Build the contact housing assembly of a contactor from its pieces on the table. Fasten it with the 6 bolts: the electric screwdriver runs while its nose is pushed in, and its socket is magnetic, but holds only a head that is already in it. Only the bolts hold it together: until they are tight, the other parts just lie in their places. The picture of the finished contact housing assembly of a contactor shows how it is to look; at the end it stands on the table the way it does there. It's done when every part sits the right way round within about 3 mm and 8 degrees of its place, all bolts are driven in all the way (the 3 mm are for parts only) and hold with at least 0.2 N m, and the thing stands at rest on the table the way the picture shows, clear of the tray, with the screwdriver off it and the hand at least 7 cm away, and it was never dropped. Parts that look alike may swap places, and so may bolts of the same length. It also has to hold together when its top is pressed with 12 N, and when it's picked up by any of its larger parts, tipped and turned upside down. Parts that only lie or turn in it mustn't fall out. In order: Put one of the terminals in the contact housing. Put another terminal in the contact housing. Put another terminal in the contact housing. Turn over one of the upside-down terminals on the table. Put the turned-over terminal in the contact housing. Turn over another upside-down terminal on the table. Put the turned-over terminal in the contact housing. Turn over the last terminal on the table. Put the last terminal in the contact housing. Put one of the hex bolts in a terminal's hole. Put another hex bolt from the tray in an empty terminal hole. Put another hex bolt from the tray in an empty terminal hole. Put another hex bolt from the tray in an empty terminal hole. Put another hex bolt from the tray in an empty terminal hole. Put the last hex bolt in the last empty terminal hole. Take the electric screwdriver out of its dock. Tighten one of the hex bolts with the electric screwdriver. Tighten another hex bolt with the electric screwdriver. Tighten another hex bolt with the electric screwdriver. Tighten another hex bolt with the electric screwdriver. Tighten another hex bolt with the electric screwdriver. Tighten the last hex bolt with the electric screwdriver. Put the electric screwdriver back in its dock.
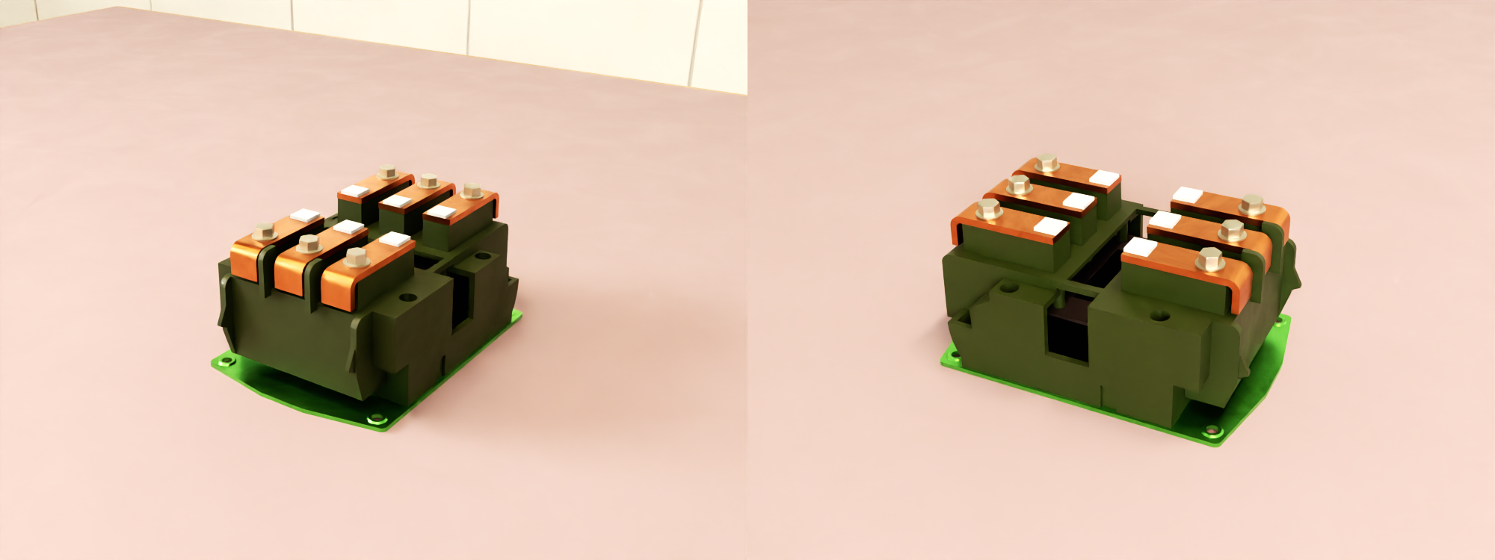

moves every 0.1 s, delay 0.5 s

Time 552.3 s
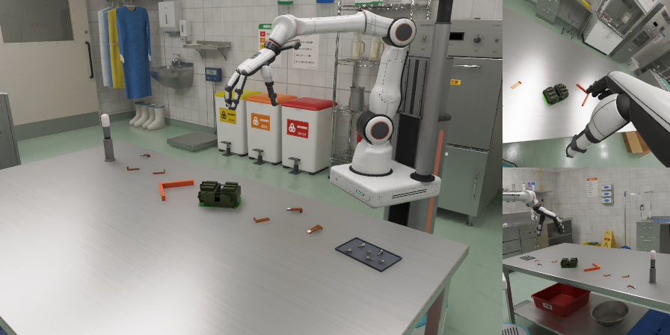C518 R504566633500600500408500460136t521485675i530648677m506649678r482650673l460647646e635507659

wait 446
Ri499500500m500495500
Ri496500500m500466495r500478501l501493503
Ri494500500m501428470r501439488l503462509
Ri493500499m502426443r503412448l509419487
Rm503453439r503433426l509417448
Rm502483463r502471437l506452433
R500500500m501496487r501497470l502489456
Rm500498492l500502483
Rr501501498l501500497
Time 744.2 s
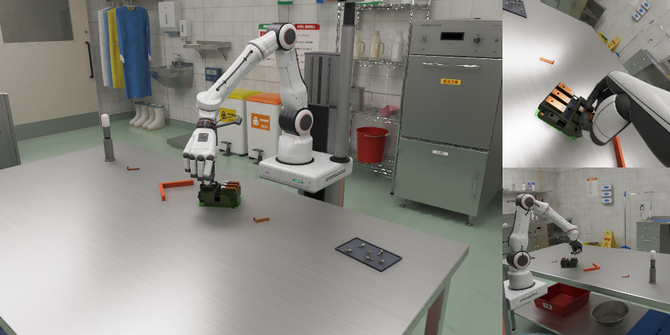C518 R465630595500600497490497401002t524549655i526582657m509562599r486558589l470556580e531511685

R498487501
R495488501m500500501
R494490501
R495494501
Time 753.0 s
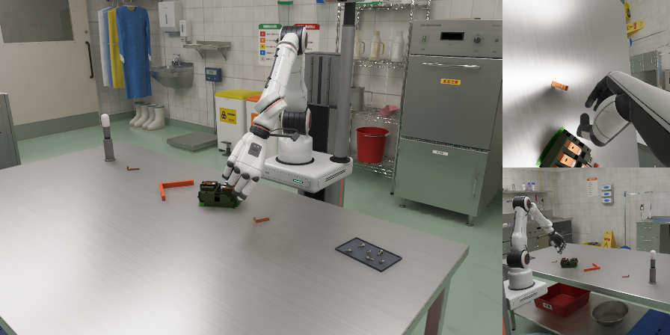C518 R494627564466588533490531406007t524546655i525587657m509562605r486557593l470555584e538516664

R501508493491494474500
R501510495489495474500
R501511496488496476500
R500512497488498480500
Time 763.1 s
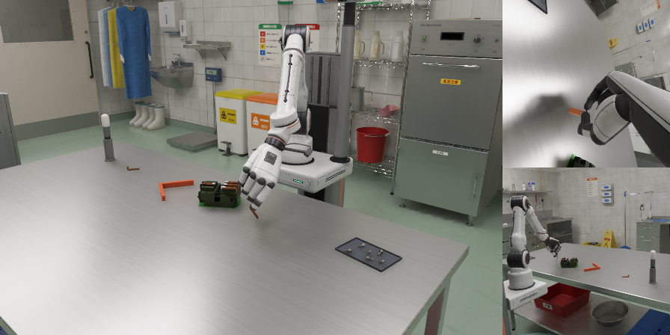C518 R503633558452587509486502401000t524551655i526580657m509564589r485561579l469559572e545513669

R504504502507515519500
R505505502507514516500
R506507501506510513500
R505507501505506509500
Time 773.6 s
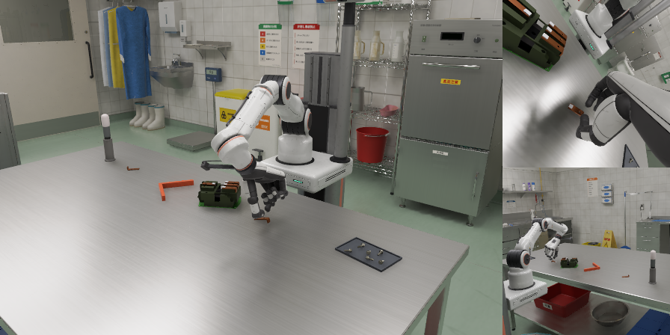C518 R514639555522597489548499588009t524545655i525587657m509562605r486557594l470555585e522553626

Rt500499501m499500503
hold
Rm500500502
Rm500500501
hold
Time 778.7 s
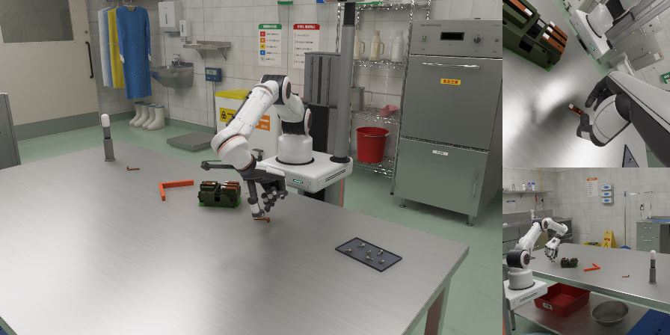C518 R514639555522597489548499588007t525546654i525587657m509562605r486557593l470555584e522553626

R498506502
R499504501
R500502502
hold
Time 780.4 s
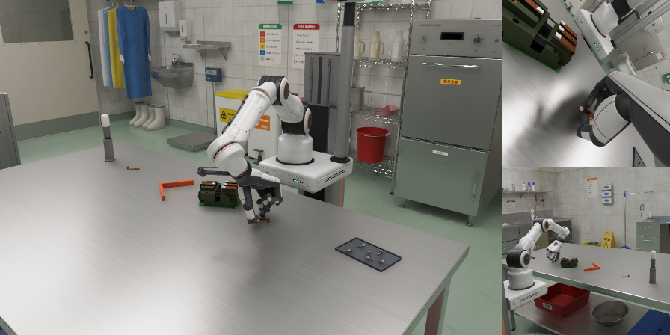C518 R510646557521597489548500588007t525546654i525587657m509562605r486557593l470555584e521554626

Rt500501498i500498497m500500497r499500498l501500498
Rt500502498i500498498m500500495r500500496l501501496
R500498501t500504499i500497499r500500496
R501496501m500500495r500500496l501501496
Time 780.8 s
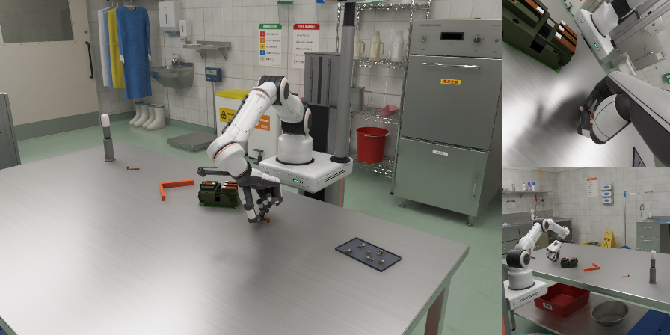C518 R510645557521597489548500588000t525551655i526581657m509561605r486557593l470555584e521554626

R501492501m500500496r500500496l500501497
R500489501i501496499m500500496r500500496l500501497
R500486501i501496498m500500496r500501496l500501497
R500486501t500504499m500501497
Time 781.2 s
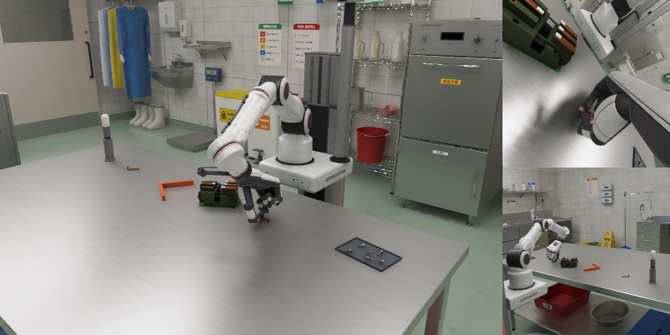C518 R510646557521597489548500588000t525550654i526580656m509562602r486557592l470556582e521554626

R500487501i500495497m500501497r499501497l500501498
R500490502t500505498m500501497r499501497l500501497
R500494502m500501496
Ri501495498r500502498
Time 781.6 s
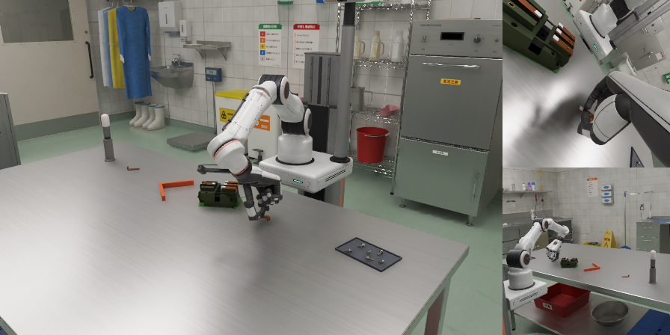C518 R511643557521597489548500588000t525551654i526580657m509562597r486557586l470557578e521553626

Rt500504498m500501498r500502498
Rl500501499
Ri501495497r500502498
Rm500500499
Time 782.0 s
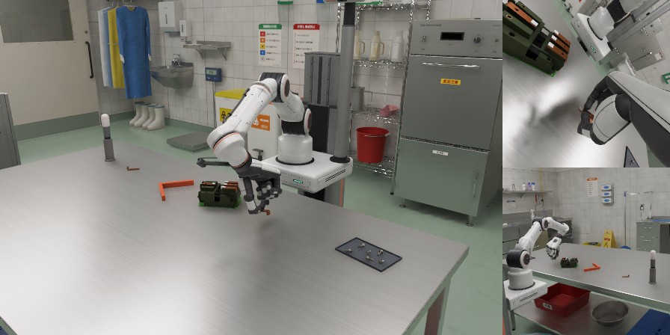C518 R511638557521597488548500588000t525551655i526580657m509563592r486558582l469559574e521551627

hold
hold
hold
hold
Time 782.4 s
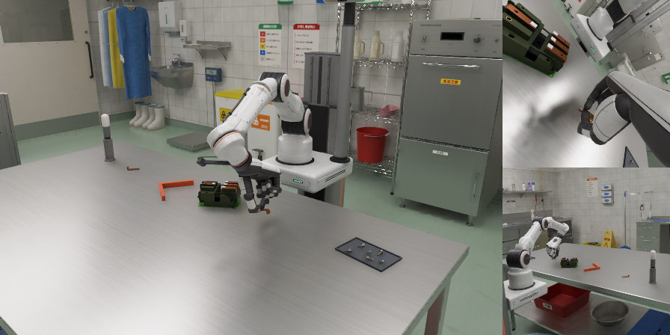C518 R511637558521597489548500588000t525551654i526580657m509564590r486560580l469559573e521551627

hold
hold
hold
hold
hold
Rt500504499
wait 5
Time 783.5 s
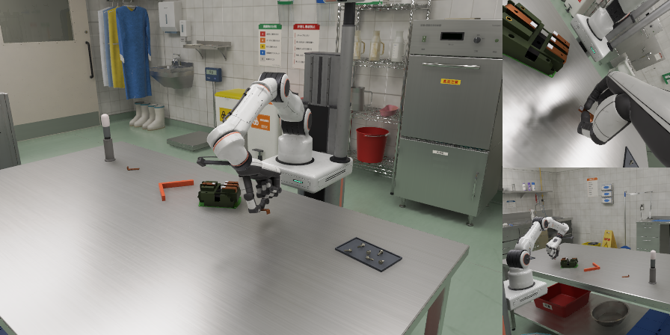C518 R511637558521597489548500588000t525551654i526580657m509564589r486561579l469560572e521551627

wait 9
Ri501494497
hold
hold
hold
hold
hold
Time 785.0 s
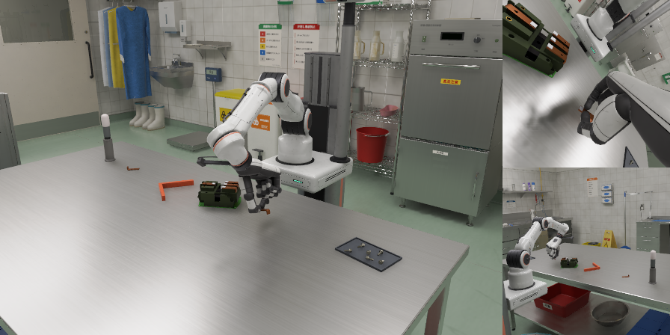C518 R511637558521597489548500588000t525551655i526580657m509564589r486561579l469560572e521551627

Rt499503498i501495497
R500497501t499503499m500500501r499500501l501499501
R499495501499499500500t499502499i501496498m500499503r500499502l501499502
R497493501496497499500i501497498m500499504r500499503l501498503
R494492501494495497500m500499504r500499503
R489491501489491495500t500502499m500499504r500499503l501499503
R484491500485487493500m500500504r500499503
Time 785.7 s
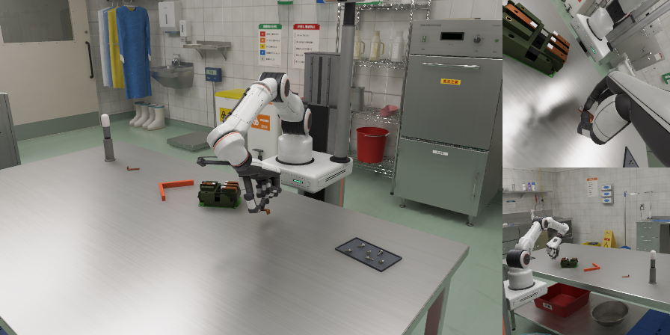C518 R511637558521597489548500588000t525551655i526580657m509564589r486561579l469560572e521551627

R482490499482484492500i500498499r500499503l501499503
R482492499482483492500m500500503
R481494500482482493500r500499502
R481496500481482495500l500500501
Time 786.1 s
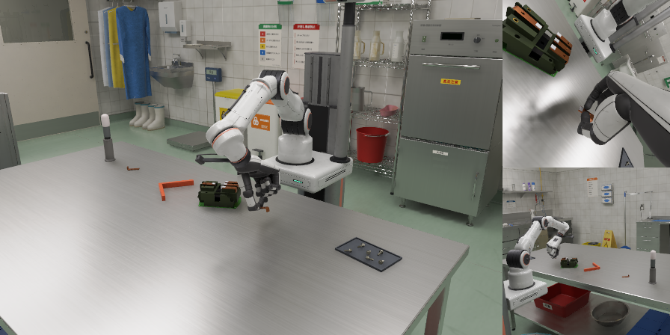C518 R509635557523596485544503590000t524551655i526580657m509563593r486560582l469558575e521549629

R482495500481482496500m500500501
R482495501481482496500m500500501r500500501
R482496501481482497500
R483497501481481498500m500500501l501500501
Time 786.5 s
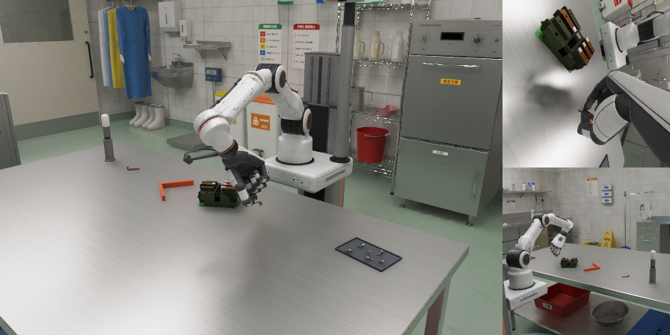C518 R503631555540586469524523594000t525551655i526580657m509562597r486559586l470557578e518544634

R484497501481481499500
R483497502481481499500
R484496503482482500500
R485497503482481502500
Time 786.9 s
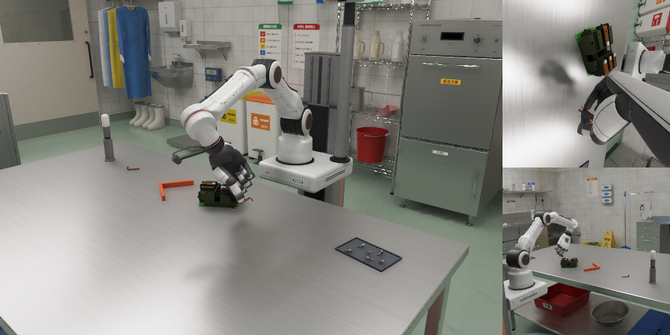C518 R496629554557572460501547588000t525551655i526580657m509562598r486558587l470557579e514541639

R487497503482481503500t500501500
R487497504481481504500
R487497504482481504500
R487496505482481505500
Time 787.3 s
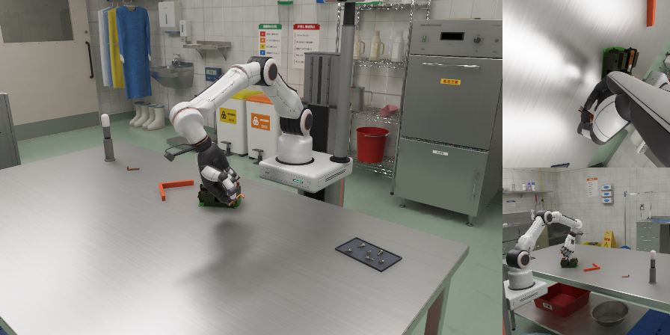C518 R489628554571558461480571568000t525551655i526580657m509562599r486558588l470557580e510539643

R487496505483481506500
R488496506483481507500
R490496507484481508500
R491495507484481509500
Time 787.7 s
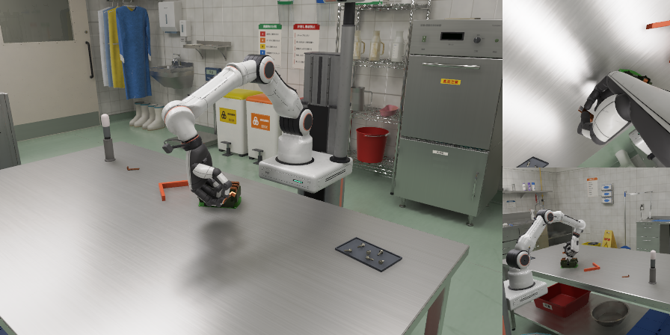C518 R483626556581550470460585533000t525551655i526580657m509562599r486558588l470557580e508537647

R492495508484481510500
R492496510485481510500
R493496510486481511500
R493495511486481512500
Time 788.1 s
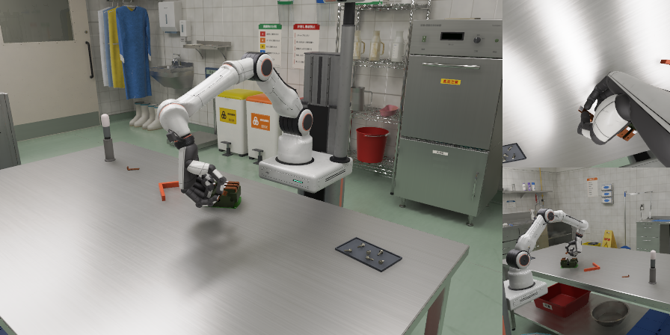C518 R478625558585551483448585496000t525551655i526580657m509562599r486558588l470557580e506535651

R494495512487481512500
R494495513487481513500
R495496514488481514500
R496496516489481515500m500500501
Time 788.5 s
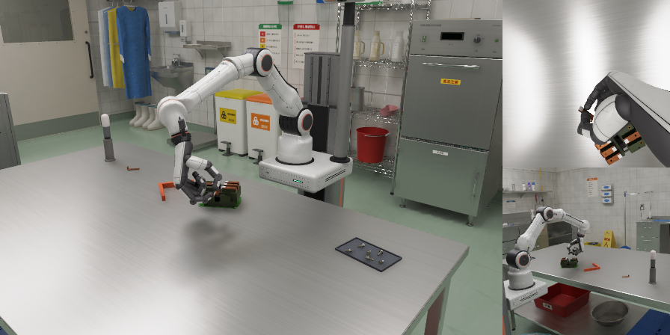C518 R473624563580560495443573461000t525551655i526580657m509562599r486558588l470557580e508531655

R497496517490481515500
R498496518490481516500
R499497519491481516500
R499498520492481517500
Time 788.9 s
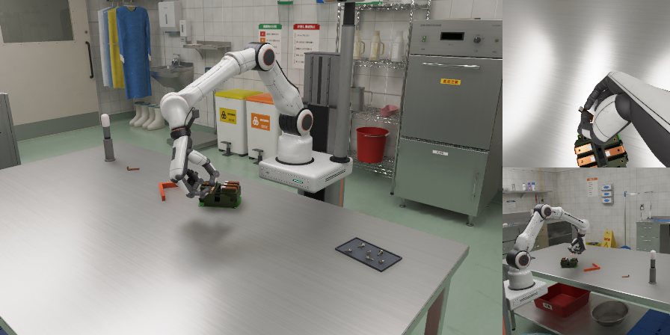C518 R470624568567574504448551432000t525551655i526580657m509562599r486558588l470557580e511525661

R499499521493481517500
R500499522495482517500
R500501521496484516500
R501502519497486514500
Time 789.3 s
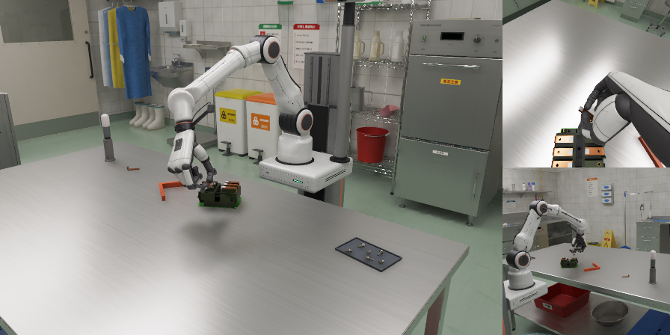C518 R467623574549587508459531414000t525551655i526580657m509562599r486558588l470557580e515521667

R501503514499490510500t500502499
R501503509500494505500
R500503504500497502500
R500501502
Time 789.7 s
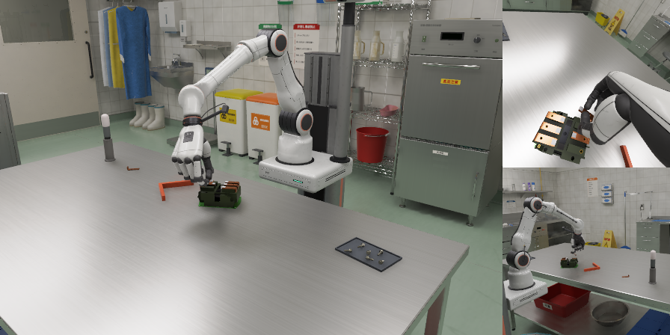C518 R465623584518598508483511402000t525551655i526580657m509562599r486558588l470557580e524514677

hold
hold
hold
hold
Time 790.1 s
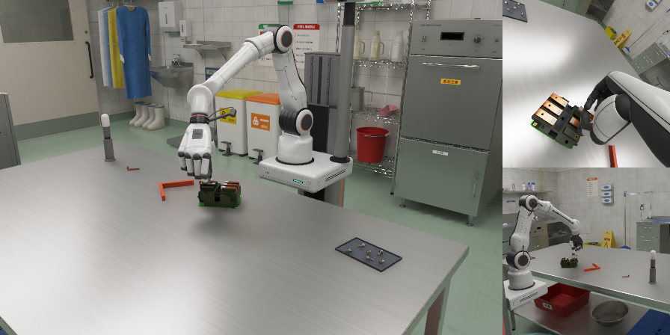C518 R465625589505600507494508400000t525551655i526580657m509562599r486558588l470557580e527513679

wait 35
R500500501500500501500
R501502500502500501500
R501504500503500501500
R501507500502500501500
R501507501501500501500
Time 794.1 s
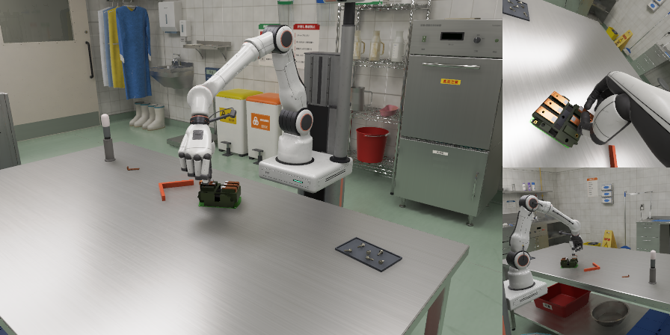C518 R465625589504600507495508400000t525551655i526580657m509562599r486558588l470557580e527513679

R501506501
R500503501
hold
hold
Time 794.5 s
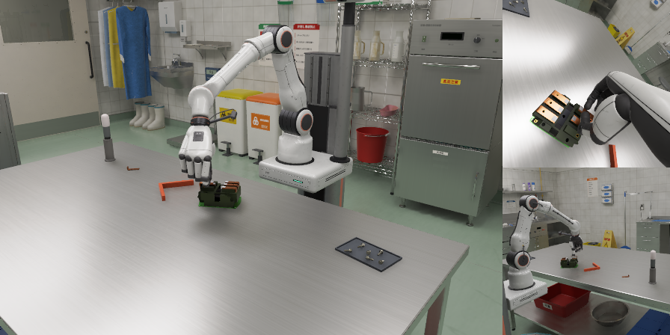C518 R465627589503599510495510401000t525551655i526580657m509562599r486558588l470557580e527513678

hold
hold
R501499501
hold
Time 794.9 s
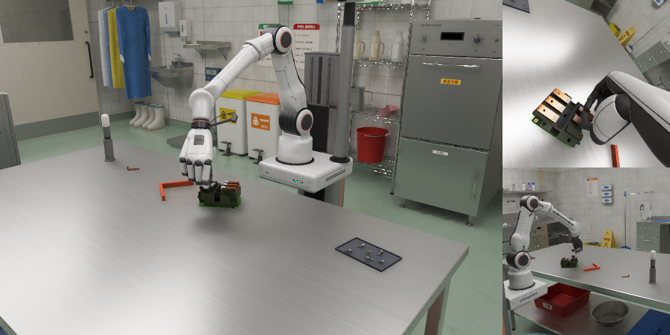C518 R465630589503599511495511401000t525551655i526580657m509562599r486558588l470557580e526513678

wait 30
R500501501e501504501
R500502501
hold
Ri500499500
hold
hold
Ri500498499
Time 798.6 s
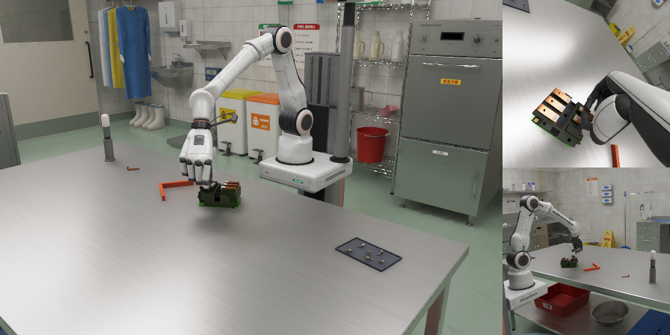C518 R465630589502599511495511401000t525551655i526580657m509562599r486558588l470557580e526514678

hold
hold
hold
hold
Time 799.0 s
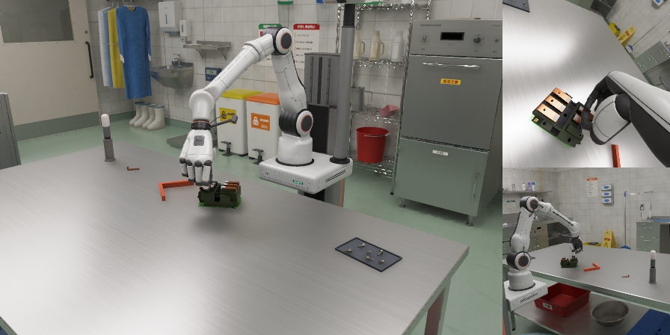C518 R465630589503599511495511401000t525551655i526580657m509562599r486558588l470557580e526514678

Rt500501499i500499499
Rt500501500i500499500
Rt500499500i500501500
Rt500498500i500502500
Rt500497500i500503500
hold
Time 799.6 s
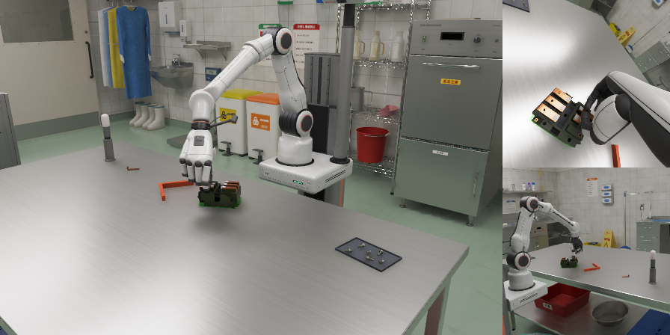C518 R465630589503599511495511401000t525551655i526580657m509562599r486558588l470557580e526514678

Rt500499500i499502500m500500501r500500501l500500501
R500497501t500501500m500500503r500499503l500499503
R500495501m500500504r500499504l500499503
R501492501i500500499m500500504r500499504l500499503
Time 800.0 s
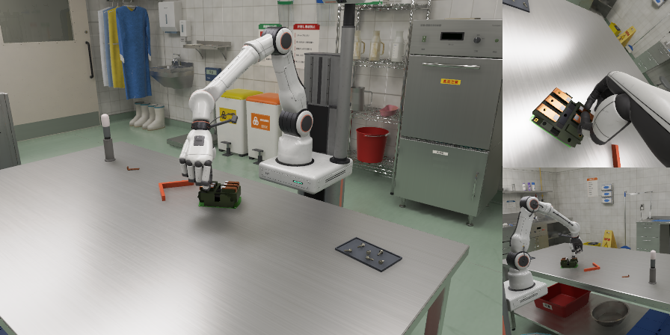C518 R465630589503599511495511401000t525550655i526581657m509562600r486558588l470557580e526514678

R501490501
R499488501
R497487501m499500501l500500501
R494488501
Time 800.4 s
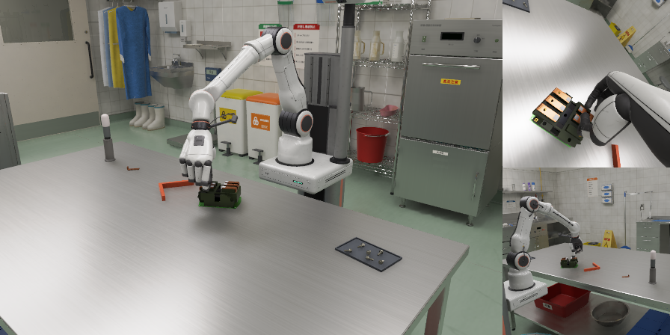C518 R465630589503599511495511401003t525549655i525584657m509562602r486557590l470556582e526514678

R493490501r500500501
R496494501
hold
hold
